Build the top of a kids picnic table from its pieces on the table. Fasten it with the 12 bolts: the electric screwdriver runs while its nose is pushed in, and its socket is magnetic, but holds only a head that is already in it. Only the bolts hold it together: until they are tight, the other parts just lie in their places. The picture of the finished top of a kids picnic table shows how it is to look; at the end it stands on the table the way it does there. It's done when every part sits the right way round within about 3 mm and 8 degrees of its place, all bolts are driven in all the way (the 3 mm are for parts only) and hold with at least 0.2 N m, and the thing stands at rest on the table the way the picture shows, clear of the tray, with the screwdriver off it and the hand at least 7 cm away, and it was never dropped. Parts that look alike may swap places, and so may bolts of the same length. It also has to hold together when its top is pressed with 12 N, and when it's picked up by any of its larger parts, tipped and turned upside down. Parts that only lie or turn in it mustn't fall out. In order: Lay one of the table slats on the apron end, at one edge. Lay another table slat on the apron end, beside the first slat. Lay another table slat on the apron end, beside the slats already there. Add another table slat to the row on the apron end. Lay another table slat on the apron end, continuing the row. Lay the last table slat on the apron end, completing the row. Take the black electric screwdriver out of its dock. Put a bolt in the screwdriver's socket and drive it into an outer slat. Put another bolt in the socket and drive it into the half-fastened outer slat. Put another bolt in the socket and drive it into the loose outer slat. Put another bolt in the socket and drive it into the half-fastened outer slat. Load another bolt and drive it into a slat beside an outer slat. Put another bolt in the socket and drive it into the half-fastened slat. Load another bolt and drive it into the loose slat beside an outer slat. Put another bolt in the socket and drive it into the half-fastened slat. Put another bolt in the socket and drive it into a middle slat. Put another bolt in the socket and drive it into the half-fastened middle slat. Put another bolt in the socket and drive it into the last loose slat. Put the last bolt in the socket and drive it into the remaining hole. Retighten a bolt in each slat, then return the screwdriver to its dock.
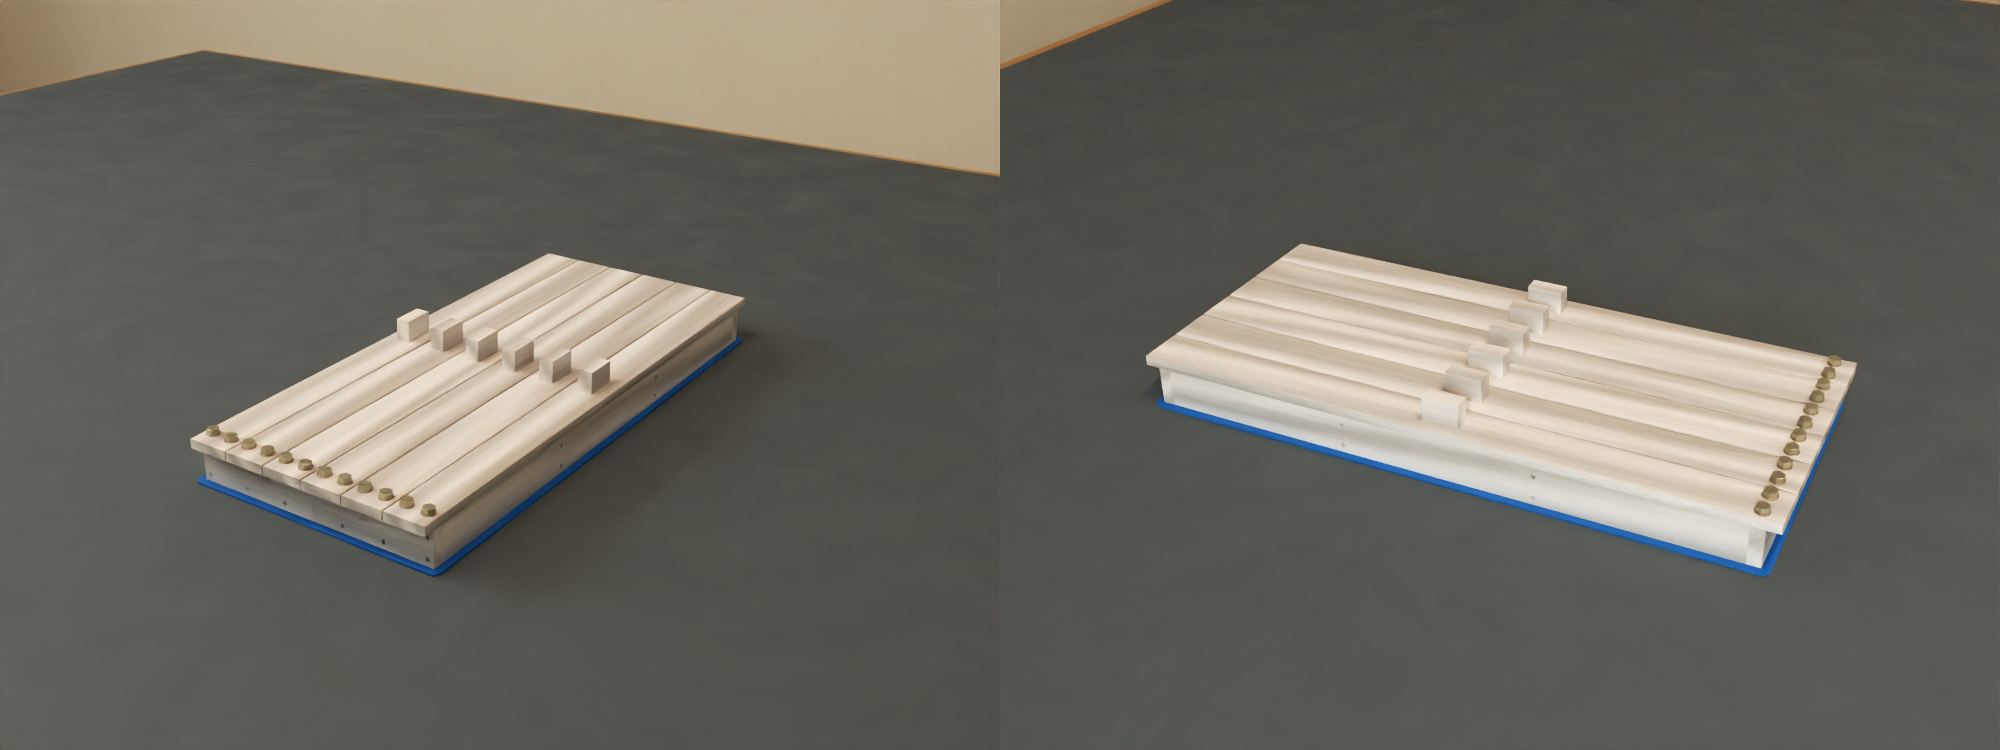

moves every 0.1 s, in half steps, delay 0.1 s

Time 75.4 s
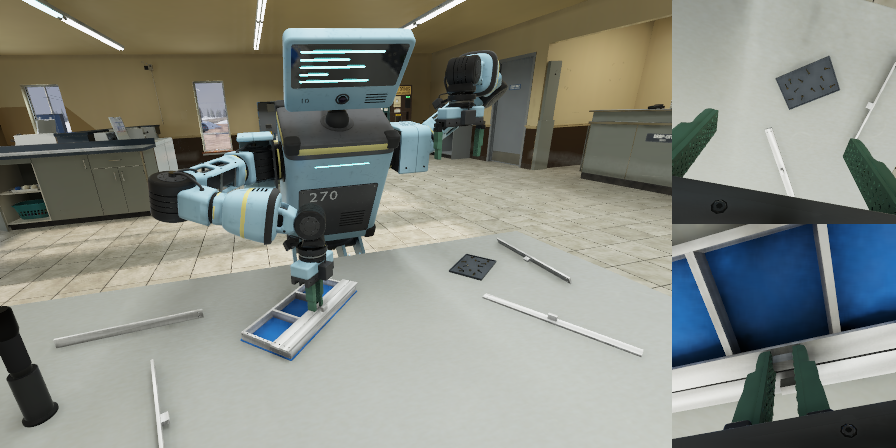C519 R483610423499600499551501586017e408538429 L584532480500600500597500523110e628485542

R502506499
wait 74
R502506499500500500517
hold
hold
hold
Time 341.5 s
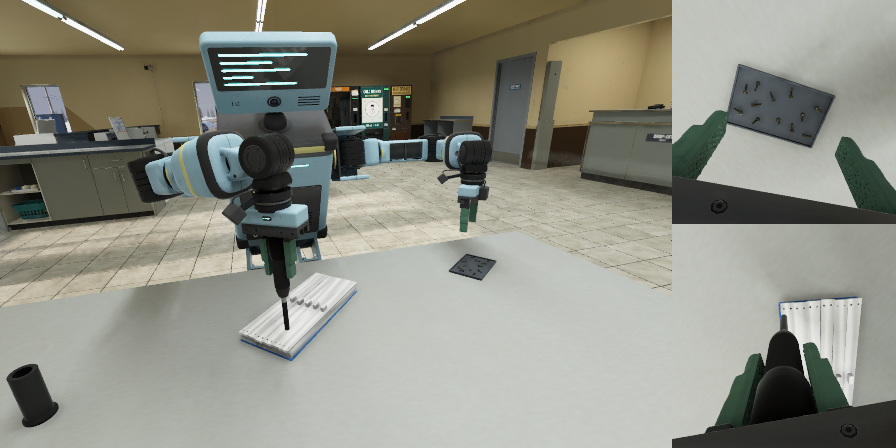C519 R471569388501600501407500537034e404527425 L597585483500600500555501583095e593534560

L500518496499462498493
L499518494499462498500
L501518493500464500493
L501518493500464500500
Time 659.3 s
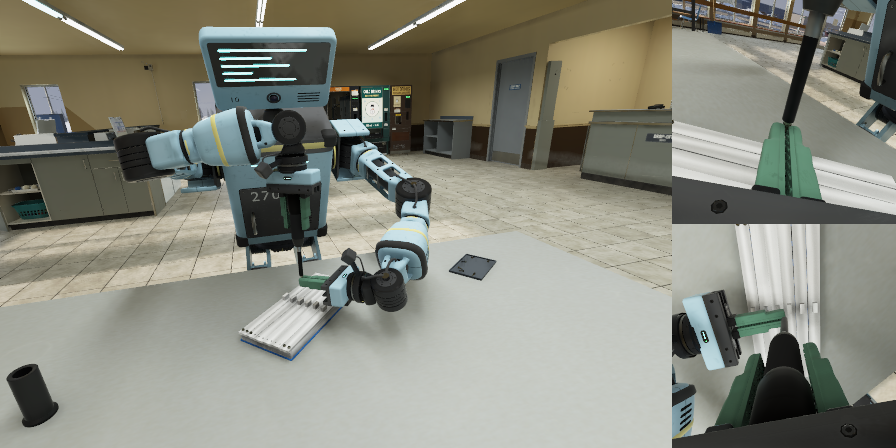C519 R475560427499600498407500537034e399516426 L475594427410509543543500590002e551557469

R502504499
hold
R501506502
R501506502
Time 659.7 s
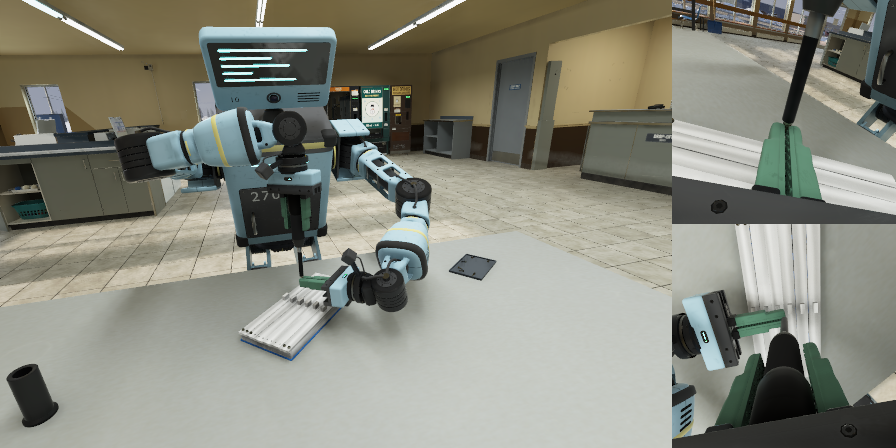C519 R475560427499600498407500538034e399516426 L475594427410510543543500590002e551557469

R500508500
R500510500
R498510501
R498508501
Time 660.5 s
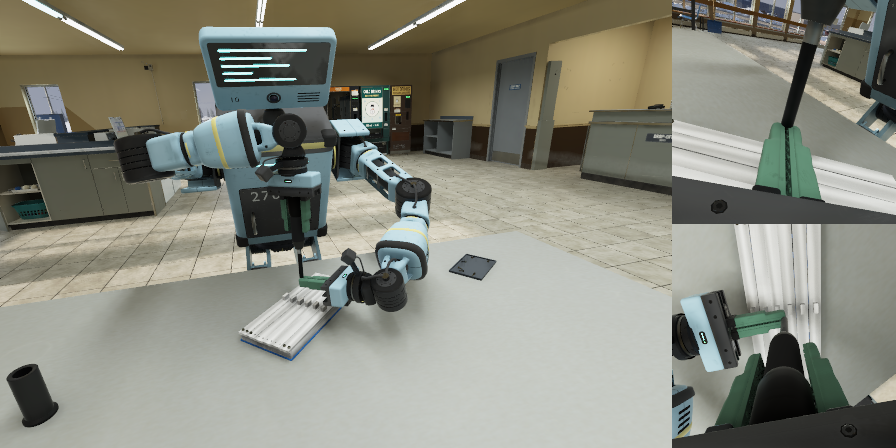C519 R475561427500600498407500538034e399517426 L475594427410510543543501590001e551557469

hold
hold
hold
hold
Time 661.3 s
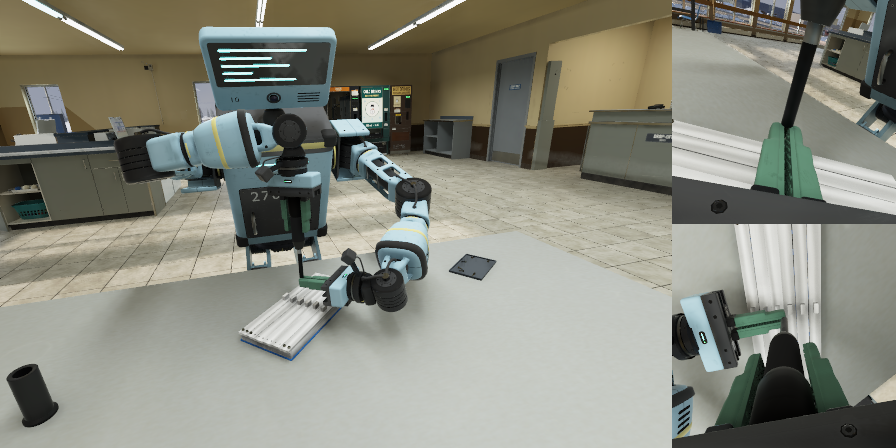C519 R475561427500600498407500537034e399517426 L475594427410510543543501590003e551557469

hold
hold
hold
hold
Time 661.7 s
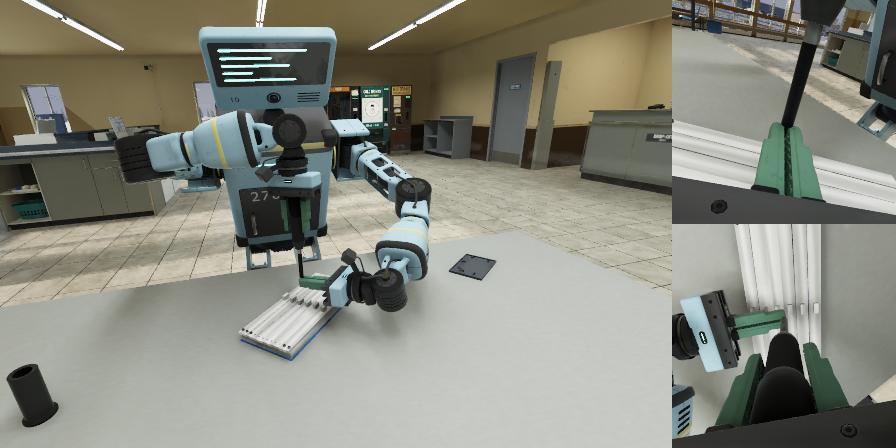C519 R475561427500600498407500537034e399517426 L475594427410510543543501590003e551557469

hold
hold
hold
hold
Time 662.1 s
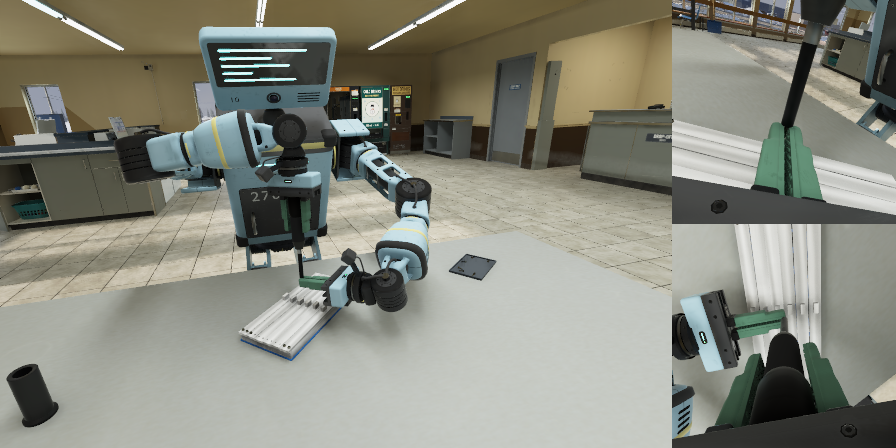C519 R475561427500600498407500537034e399517426 L475594427410510543543500590003e551557469

hold
hold
L500498500501500502514
L500498500501500502509
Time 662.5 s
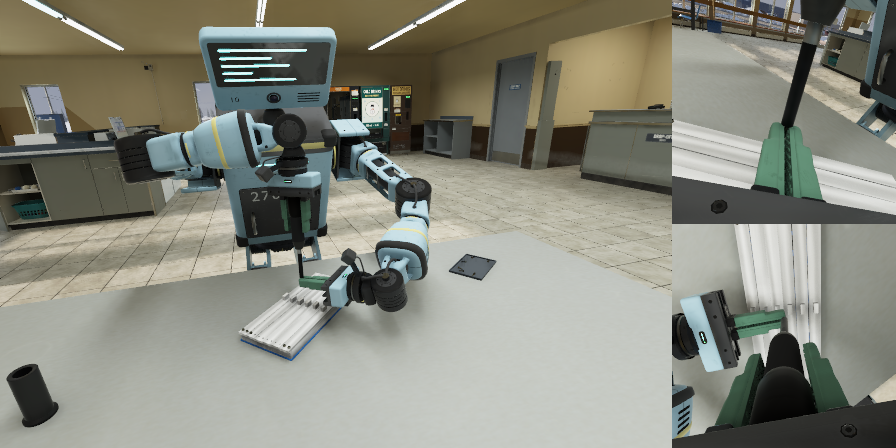C519 R475561427500600498407500537034e399517426 L475594427410510543543501590003e551557469

hold
hold
R499496498 L503504501
R493490492 L511506499499500498500
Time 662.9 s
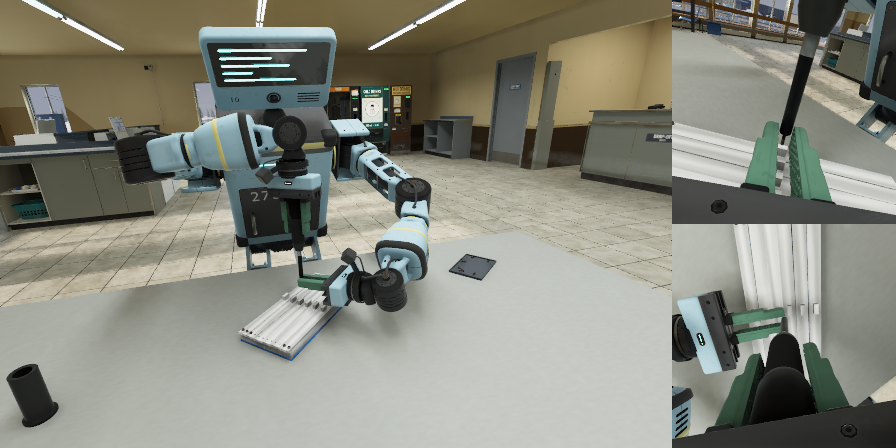C519 R475562427499600498407500538034e399518426 L475593427410509543543501590012e551557469

R483488482 L517510497496500493500
R462498462 L517516506493500483503
R447510443 L509518516489500476497
R437522432 L499516523487500473500
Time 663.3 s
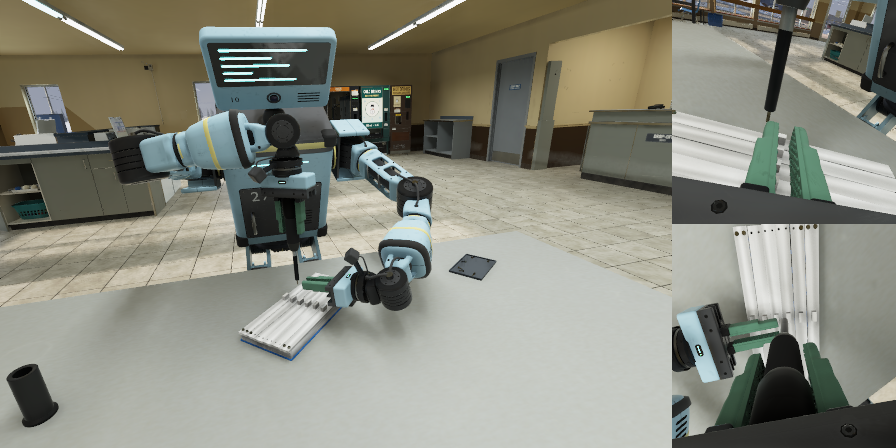C519 R471561422499600498407500537034e395518425 L478595427411515543543500590015e553556469

R435526429499500498500 L492516527486500471500
R436528431 L490516531483500470500
R442530438 L490514531485500469500
R457532456 L490512531485500469500e516446500
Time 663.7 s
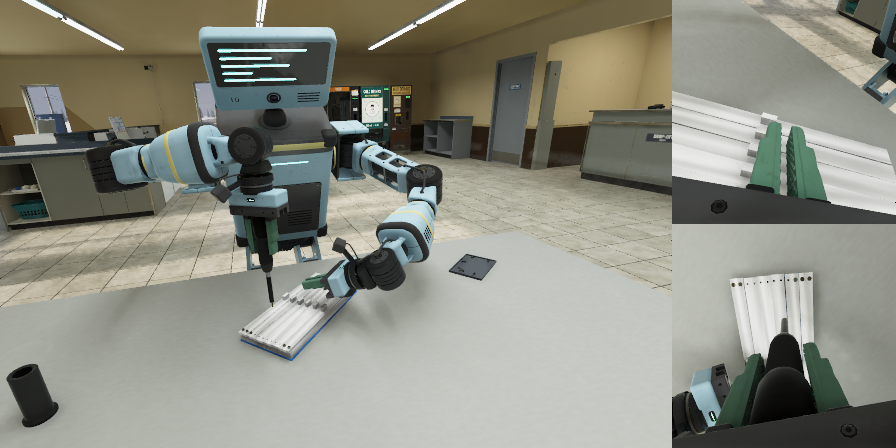C519 R457567407501600498407501537034e383522425 L476599433416538540543501590007e560548471

R475532475 L489514529485500469493
R489526488 L490514531485500469500
R495518496 L492514527486500471500
L494520522488500479500
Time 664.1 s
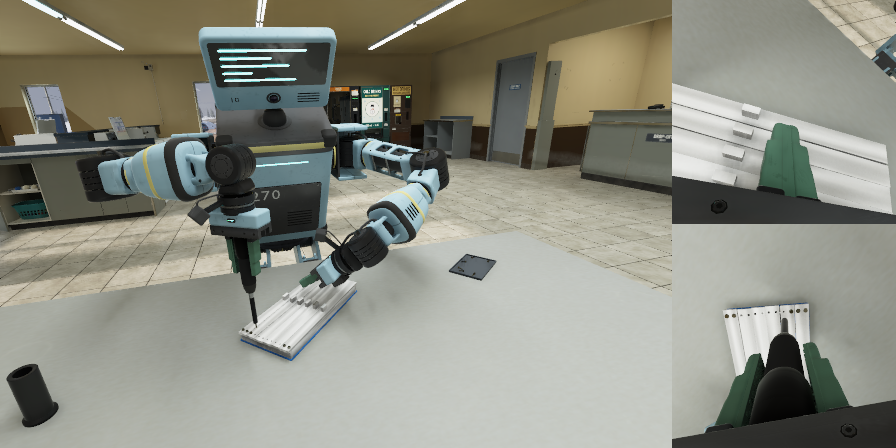C519 R451574401500600498407501537034e378526425 L474602440428560534543501590000e562536471

R500502500 L495524516492500486500
L499522507
L500514500
L500508500
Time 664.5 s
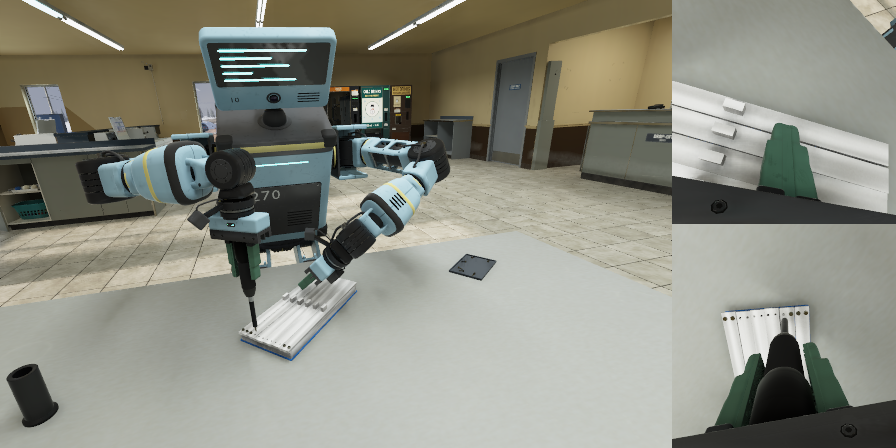C519 R451575400500600498407501538034e377527425 L473606443435570530543502590000e561532470

hold
hold
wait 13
R499498498
R498500497
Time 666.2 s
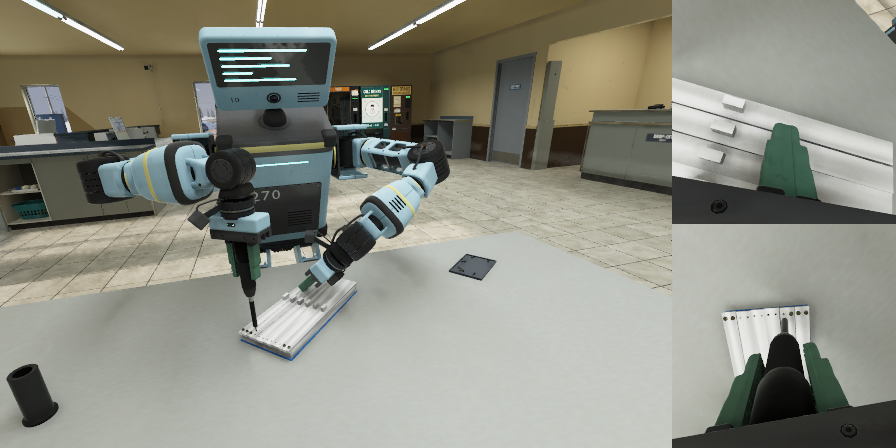C519 R451575400500600498407501538034e377527425 L473607443435570530543502590000e561533470

R496502493
R498502492
R500502496
R500502500
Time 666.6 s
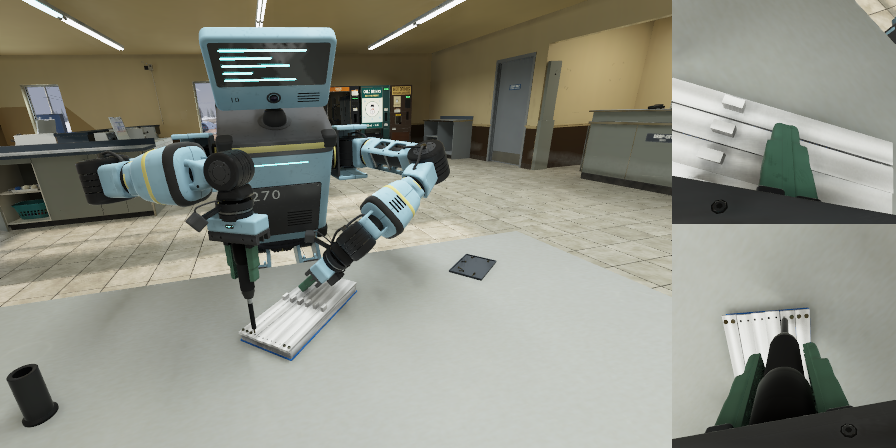C519 R450576399500600498407501538034e377527425 L473607443435570530543502590000e561533470

hold
R500500500
R500502500
hold
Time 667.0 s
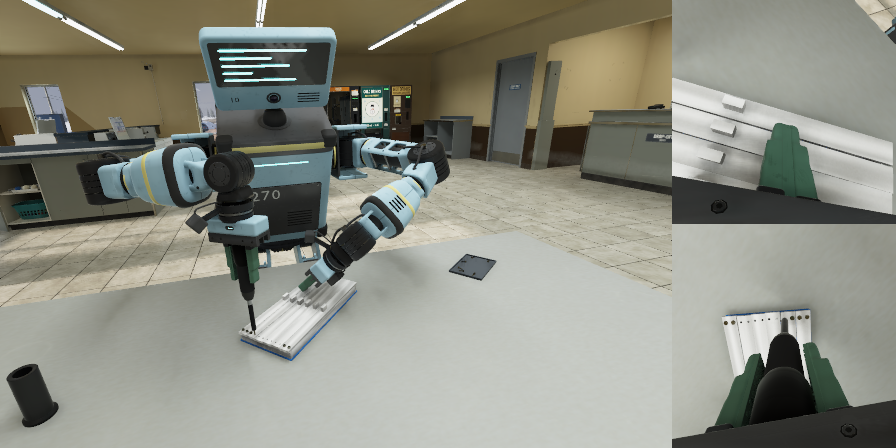C519 R450576399500600498407501538034e377527425 L473607443435570530543502590000e561533470

R500502500
R501502502
R501502502
R500502500
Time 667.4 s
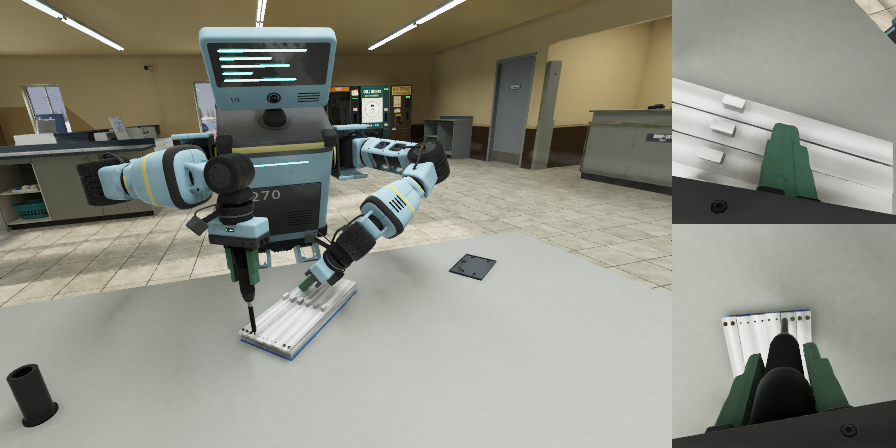C519 R450577399500600498407501538034e377528425 L473607443435570530543502590000e561533470

R500504500
R500504500
R500502500
R500504500
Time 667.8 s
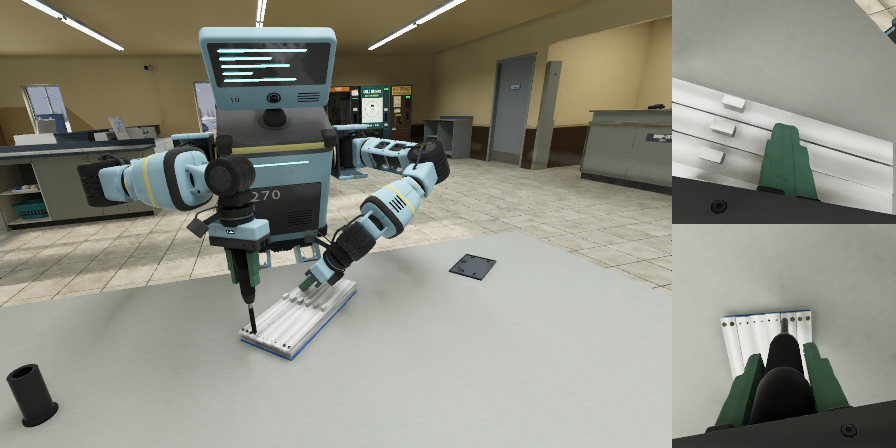C519 R450578399500600498407501538034e377528425 L473607443435570530543502590000e561533470

hold
R500498500
hold
hold
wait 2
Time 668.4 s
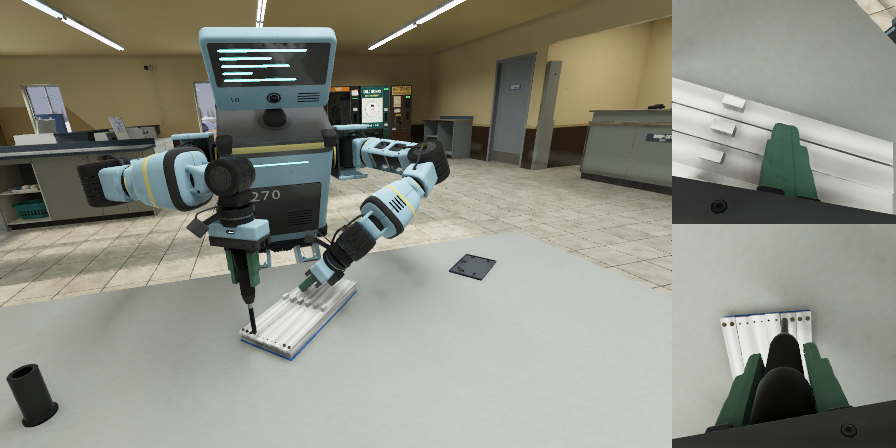C519 R450578399500600498407501538034e377528425 L473607443435570530543502590000e561533470

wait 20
R500500500 L500502500
L500504500
R500502500 L500504500
L500504500
L500504500
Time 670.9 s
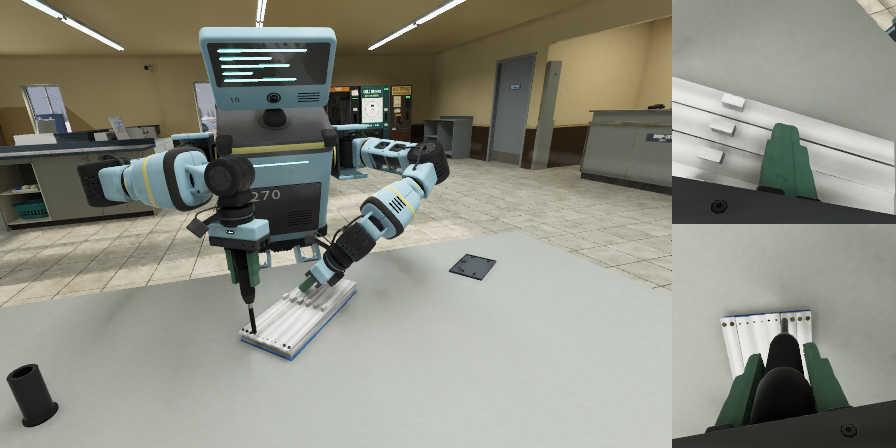C519 R450578399500600498407501538034e377528425 L473608443435570530543502590000e561533470

L500506500
hold
hold
hold
